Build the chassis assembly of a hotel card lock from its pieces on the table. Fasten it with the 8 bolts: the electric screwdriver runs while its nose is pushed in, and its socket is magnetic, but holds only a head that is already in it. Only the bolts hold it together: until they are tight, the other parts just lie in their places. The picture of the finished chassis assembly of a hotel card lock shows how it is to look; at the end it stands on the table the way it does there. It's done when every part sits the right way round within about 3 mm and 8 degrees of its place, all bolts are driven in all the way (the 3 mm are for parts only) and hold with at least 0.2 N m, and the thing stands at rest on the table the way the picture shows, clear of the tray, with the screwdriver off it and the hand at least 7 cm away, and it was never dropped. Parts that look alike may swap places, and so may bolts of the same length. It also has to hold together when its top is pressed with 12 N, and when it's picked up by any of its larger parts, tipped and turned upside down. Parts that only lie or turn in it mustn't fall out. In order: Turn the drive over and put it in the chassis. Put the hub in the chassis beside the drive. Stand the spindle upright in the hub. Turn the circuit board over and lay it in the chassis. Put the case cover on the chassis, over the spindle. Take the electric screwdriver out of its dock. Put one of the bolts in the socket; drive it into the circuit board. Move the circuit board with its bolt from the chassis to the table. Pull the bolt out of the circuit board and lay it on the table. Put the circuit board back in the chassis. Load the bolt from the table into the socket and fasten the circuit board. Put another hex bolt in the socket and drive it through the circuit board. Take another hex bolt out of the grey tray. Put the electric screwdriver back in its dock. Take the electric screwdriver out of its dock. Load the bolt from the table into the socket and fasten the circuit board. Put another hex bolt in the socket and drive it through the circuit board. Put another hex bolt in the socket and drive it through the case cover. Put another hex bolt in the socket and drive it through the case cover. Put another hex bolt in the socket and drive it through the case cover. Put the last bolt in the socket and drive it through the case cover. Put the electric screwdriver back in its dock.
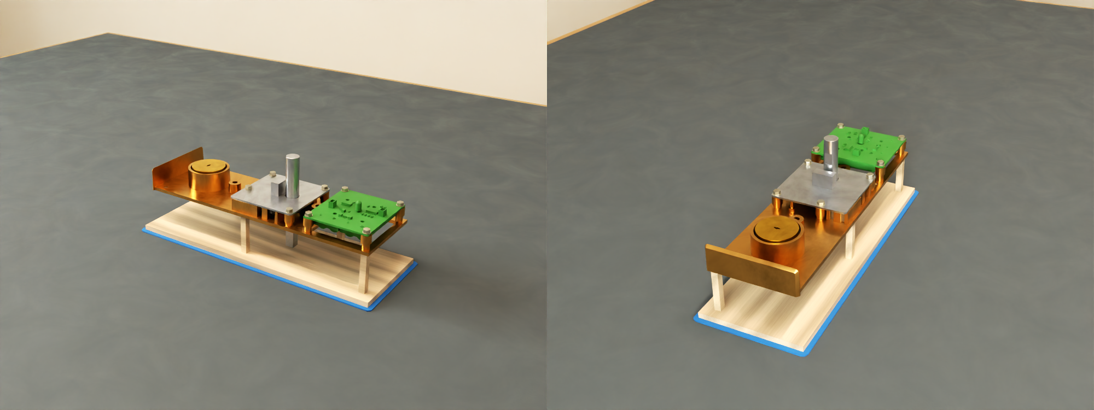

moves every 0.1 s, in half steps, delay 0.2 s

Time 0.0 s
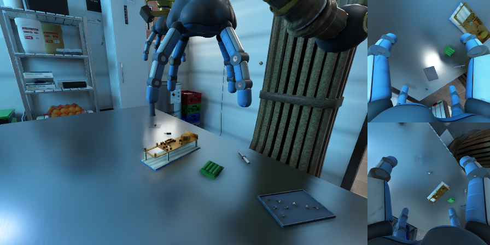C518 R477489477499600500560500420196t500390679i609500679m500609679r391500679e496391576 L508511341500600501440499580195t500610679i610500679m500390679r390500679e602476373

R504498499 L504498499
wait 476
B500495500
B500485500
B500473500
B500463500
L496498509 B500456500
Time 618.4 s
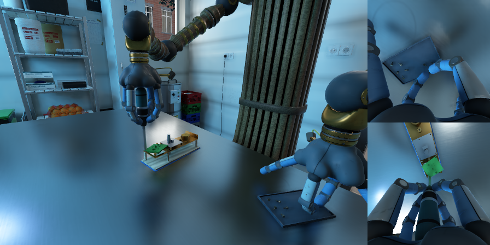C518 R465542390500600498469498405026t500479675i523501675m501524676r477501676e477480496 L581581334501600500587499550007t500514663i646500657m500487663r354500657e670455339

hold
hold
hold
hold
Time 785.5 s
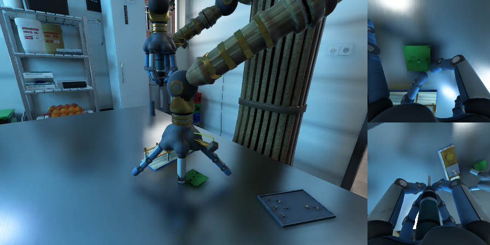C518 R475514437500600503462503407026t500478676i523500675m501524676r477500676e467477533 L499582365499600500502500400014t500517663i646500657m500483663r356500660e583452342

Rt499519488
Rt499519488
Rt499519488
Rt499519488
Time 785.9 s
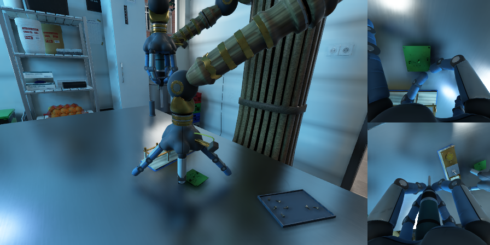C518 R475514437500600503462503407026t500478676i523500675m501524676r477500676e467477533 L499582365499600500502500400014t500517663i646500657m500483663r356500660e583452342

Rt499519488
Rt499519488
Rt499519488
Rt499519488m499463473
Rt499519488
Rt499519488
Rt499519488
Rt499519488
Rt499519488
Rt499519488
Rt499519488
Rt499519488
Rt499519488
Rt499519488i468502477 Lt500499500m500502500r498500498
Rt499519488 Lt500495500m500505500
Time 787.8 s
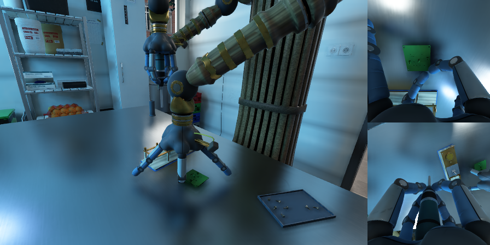C518 R475514437500600503462503407026t500478676i523501675m500524676r477500676e467477533 L499582365499600500502500400006t500512663i646500657m500486663r357500660e583452342

Rt499519488 Lt500501499i494500505m500505499r500500499
Rt499519488 Li493500506r501500501
Rt499519488 Li493500506r501500501
Rt499519488 Lt500499500i494500505r500500499
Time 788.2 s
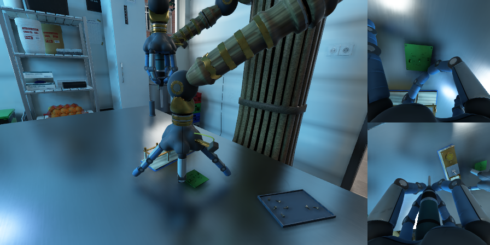C518 R475514437500600503462503407026t500478676i523501675m500524676r477500676e467477533 L499582365499600500502500400002t500511662i642500661m500490662r360500663e583452342

Rt499519488 Lr501500500
Rt499519488 Lr501500501
Rt499519488 Lm500501500r505500503
Rt499519488 Lr505500504
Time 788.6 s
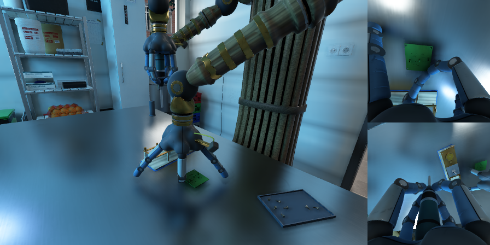C518 R475514437500600503462503407026t500478676i523501675m500524676r477500676e467477533 L499582365499600500502500400000t500510662i636500666m500490662r360500663e583452342

Rt499519488 Lr503500502
Rt499519488 Lt500499500r501500501
Rt499519488
Rt499519488
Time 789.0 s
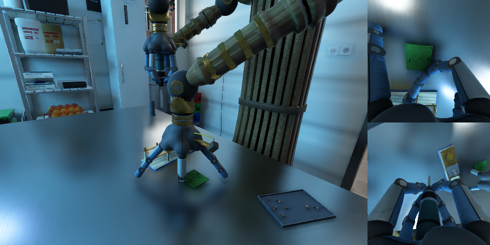C518 R475514437500600503462503407026t500478676i523501675m500524676r477500676e467477533 L499582365499600500502500400000t500510662i636500666m500491662r365500666e583452342

Rt499519488 Lm500501499
Rt499519488m500463473
Rt499519488 L502498500
Rt499519488
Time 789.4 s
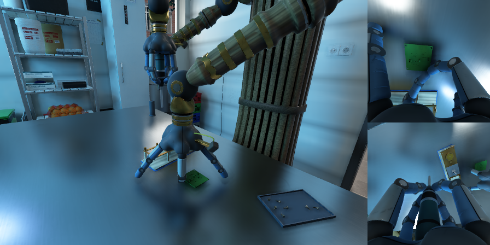C518 R475514437500600503462503407026t500478676i523501675m500524676r477500676e467477533 L499582365499600500502500400000t500510662i636500666m500491662r366500667e583452342

Rt499519488
Rt499519488
Rt499519488
Rt499519488
Rt499519488
Rt499519488
Rt499519488i468501477
Rt499519488
Rt499519488 L500496502
Rt499519488 L502492502
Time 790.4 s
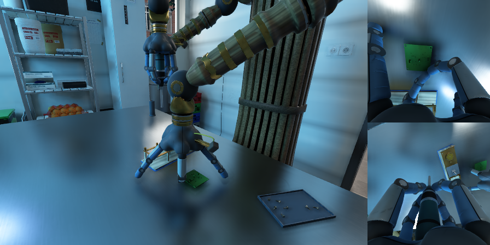C518 R475514437500600503462503407026t500478676i523500675m501524676r477500676e467477533 L499582364499600500502500400000t500510662i636500666m500491662r366500667e583452342

Rt499519488 L502488502
Rt499519488 L502488500
Rt499519488 L502488500
Rt499519488 L502490502
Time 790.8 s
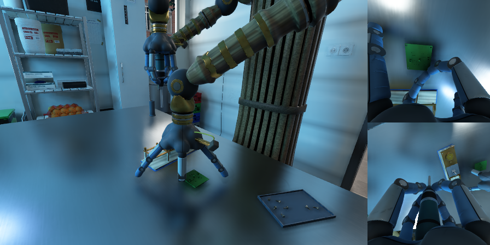C518 R475514437500600503462503407026t500478676i523500675m501524676r477500676e467477533 L499580365499600500502500400000t500510662i636500666m500491662r366500667e583451342

Rt499519488 L500492502
Rt499519488 L500494502
Rt499519488
Rt499519488
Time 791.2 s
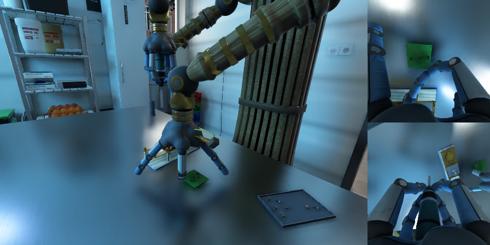C518 R475514437500600503462503407026t500478676i523500675m501524676r477500676e467477533 L499579364499600500503500400000t500510662i636500666m500491662r366500667e583450341

Rt499519488
Rt499519488
Rt499519488 Lm500501500
Rt499519488 Lt500499499
Rt499519488
Rt499519488
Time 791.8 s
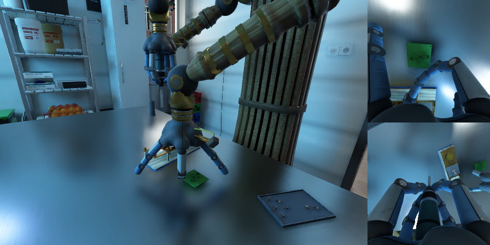C518 R475514437500600503462503407026t500478676i523500675m501524676r477500676e467477533 L499579365499600500502500400000t500510662i636500666m500491662r366500667e583450341

Rt499519488 Lt500499500
Rt499519488
Rt499519488 Lm500502499
Rt499519488
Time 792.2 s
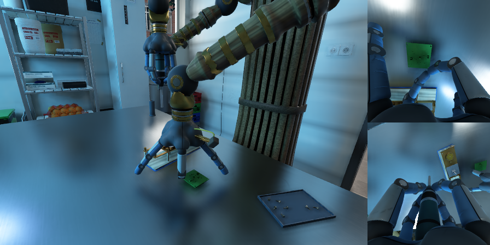C518 R475514437500600503462503407026t500478676i523500675m501524676r477500676e467477533 L499579365499600500502500400000t500509662i636500666m500491662r366500667e583450341

Rt499519488
Rt499519488
Rt499519488i468502477m499463473
Rt499519488
Rt499519488
Rt499519488
Rt499519488
Rt499519488
Rt499519488
Rt499519488
Rt499519488
Rt499519488
Rt499519488
Rt499519488
Rt499519488
Rt499519488
Rt499519488
Rt499519488
Rt499519489
Rt499519489
Rt499519488
Rt499519488
Rt499519488
Rt499519488m500463473
Rt499519488
Rt499519488
Rt499519488
Rt499519488
Rt499519488
Rt499519488
Rt499519488
Rt499519488
Rt499519488i468501477
Rt499519488
Rt499519488
Rt499519488
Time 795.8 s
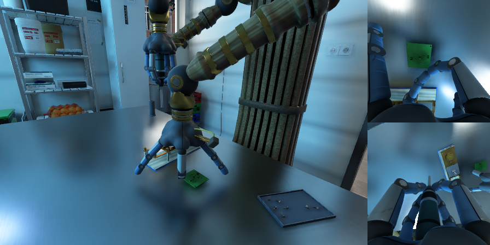C518 R475514437500600503462503407026t500478676i523500675m501524676r477500676e467477533 L499579365499600500502500400000t500509663i636500666m500491662r366500667e583450341

Rt499519488
Rt499519488
Rt499519488
Rt499519488
Rt499519488
Rt499519488
Rt499519488
Rt499519488
Rt499519488
Rt499519488
Rt499519488
Rt499519488
Rt499519488 Lm500503498
Rt499519488
Rt499519488
Rt499519488
Rt499519488
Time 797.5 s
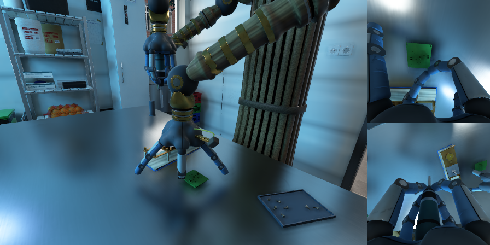C518 R475514437500600503462503407026t500478676i523500675m501524676r477500676e467477533 L499579365499600500502500400000t500510663i636500666m500491662r366500667e583450341

Rt499519488r534502476
Rt499519488i468502477
Rt499519488
Rt499519488
Rt499519488
Rt499519488
Rt499519488
Rt499519488
Rt499519488m499463473
Rt499519488
Rt499519488
Rt499519488
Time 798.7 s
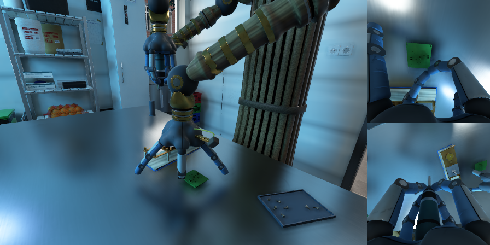C518 R475514437500600503462503407026t500478676i523501675m500524676r477500676e467477533 L499579365499600500502500400000t500510663i636500666m500491662r366500667e583450341

Rt499519488
Rt499519488 Lm500502499
Rt499519488
Rt499519488
Rt499519488r534503476 Lm500502498
Rt499519488 Lt500498499
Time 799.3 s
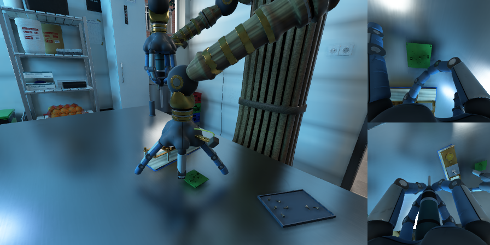C518 R475514437500600503462503407026t500478676i523501675m500524676r477500676e467477533 L499579365499600500502500400000t500510663i636500666m500491663r366500667e583450341

Rt499519488
Rt499519488
Rt499519488i468501477m500463473
Rt499519488
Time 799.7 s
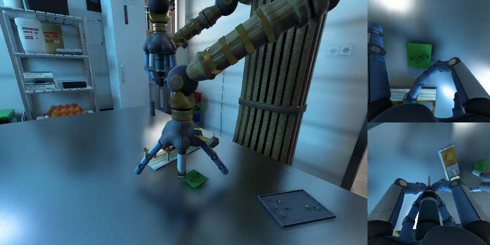C518 R475514437500600503462503407026t500478676i523501675m500524676r477500676e467477533 L499579365499600500502500400000t500509663i636500666m500491662r366500667e583450341

Rt499519488
Rt499519488
Rt499519488
Rt499519488
Rt499519488
Rt499519488
Rt499519488
Rt499519488
Rt499519488
Rt499519488
Rt499519488
Rt499519488
Rt499519488
Rt499519488
Rt499519488
Rt499519488
Rt499519488
Rt499519488
Rt499519488
Rt499519488
Rt499519488
Rt499519488
Rt499519488
Rt499519488
Rt499519488
Rt499519488
Rt499519488
Rt499519488
Rt499519488
Rt499519488 Lm500502499
Rt499519488
Rt499519488
Rt499519488
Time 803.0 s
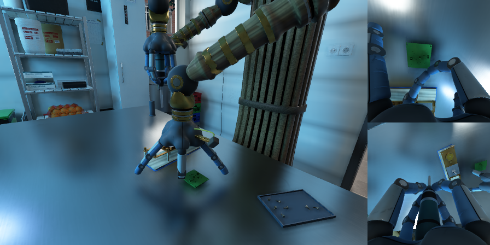C518 R475514437500600503462503407026t500478676i523500675m501524676r477500676e467477533 L499579365499600500502500400000t500509663i636500666m500491663r366500667e583450341

Rt499519488 Lm500503498
Rt499519488
Rt499519488
Rt499519488
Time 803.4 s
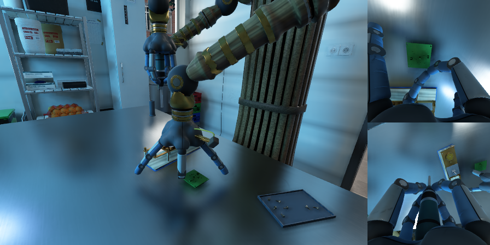C518 R475514437500600503462503407026t500478676i523500675m501524676r477500676e467477533 L499579365499600500502500400000t500509663i636500666m500491663r366500667e583450341

Rt499519488m499463473
Rt499519488
Rt499519488
Rt499519488
Rt499519488
Rt499519488
Rt499519488
Rt499519488
Rt499519488
Rt499519488
Rt499519488
Rt499519488
Rt499519488
Rt499519488
Rt499519488
Rt499519488
Rt499519488
Rt499519488
Rt499519488
Rt499519488
Rt499519488
Rt499519488
Rt499519488
Rt499519488
Rt499519488
Rt499519488
Rt499519488
Rt499519488 L502492502
Rt499519488 L502486500
Rt499519488 L507484493500496500500
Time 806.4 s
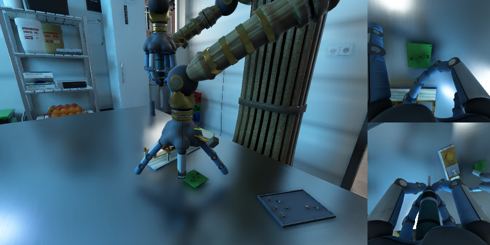C518 R475514437500600503462503407026t500478676i523500675m500524676r477500676e467477533 L499578365499600500502500400000t500509663i636500666m500491663r366500667e583450341

Rt499519488 L515484485500488500500
Rt499519488 L523486473500478500500
Rt499519488 L531492461500472500500e526496487
Rt499519488 L534498457500468500500
